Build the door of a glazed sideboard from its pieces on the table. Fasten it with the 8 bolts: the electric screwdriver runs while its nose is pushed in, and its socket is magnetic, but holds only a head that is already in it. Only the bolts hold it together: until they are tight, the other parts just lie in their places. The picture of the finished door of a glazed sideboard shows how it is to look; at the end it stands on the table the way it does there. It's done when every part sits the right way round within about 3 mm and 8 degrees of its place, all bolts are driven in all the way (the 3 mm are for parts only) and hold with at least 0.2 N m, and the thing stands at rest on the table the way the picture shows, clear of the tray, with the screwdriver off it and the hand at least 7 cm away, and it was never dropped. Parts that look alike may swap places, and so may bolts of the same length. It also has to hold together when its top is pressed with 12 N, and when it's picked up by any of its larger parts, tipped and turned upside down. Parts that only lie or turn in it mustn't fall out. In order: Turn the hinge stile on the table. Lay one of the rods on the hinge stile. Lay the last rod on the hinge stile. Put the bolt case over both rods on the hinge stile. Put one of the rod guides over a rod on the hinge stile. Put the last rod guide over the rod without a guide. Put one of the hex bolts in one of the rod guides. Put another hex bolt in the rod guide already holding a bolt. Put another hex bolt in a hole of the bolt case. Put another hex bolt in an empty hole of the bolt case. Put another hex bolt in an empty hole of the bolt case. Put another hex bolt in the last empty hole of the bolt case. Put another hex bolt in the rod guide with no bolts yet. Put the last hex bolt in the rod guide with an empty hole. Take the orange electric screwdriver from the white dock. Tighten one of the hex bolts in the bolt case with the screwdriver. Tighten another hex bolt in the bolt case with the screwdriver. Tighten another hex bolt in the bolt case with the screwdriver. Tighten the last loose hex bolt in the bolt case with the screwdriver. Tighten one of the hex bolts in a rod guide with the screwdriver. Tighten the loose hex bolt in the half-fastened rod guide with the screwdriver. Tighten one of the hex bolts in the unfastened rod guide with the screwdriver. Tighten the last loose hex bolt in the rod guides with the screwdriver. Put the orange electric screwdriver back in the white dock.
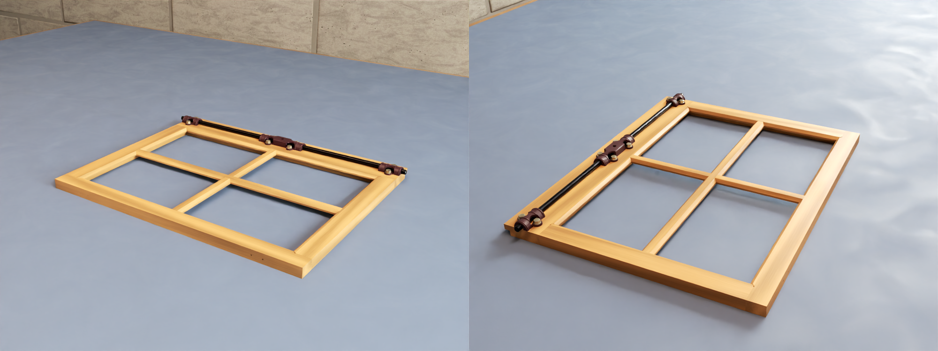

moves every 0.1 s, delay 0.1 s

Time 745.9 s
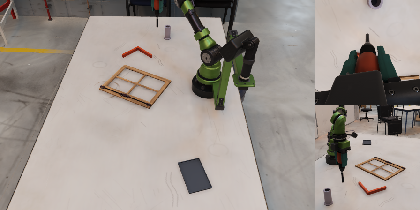C544 R500707673500600500589500455037e527656600

R531503526501507500500
R524503520500505500500
R517504514500503500500
R512505508500502500500
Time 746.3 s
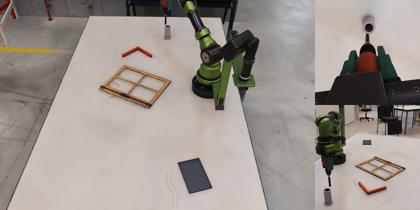C544 R511709682500600500585501448037e532660607

R505503503
R502500501
hold
R500499500
hold
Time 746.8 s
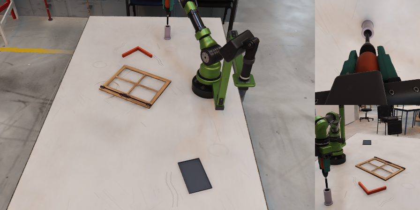C544 R513710683500600501585501447037e532661608

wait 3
R500501500
R500507500
R501514500
R501521500
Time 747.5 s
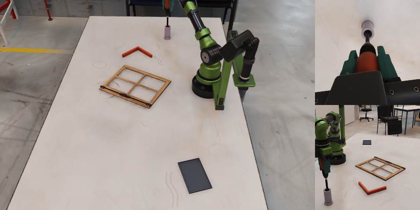C544 R513713683500600500585500447037e532661608

R500526500
R500529500
R500527499
R500522499
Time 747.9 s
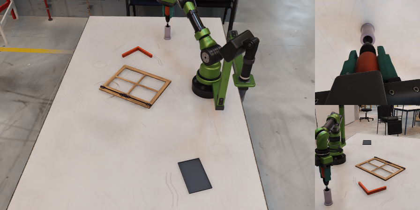C544 R513725683500600501585501447037e530661607

R500516500
R500511500
R500508500
R500507500
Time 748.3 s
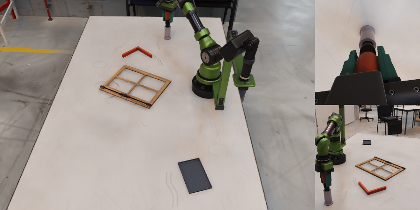C544 R513731683500600501585501447037e529662608

R500506500
R500503500
hold
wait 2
R500500500500501500519
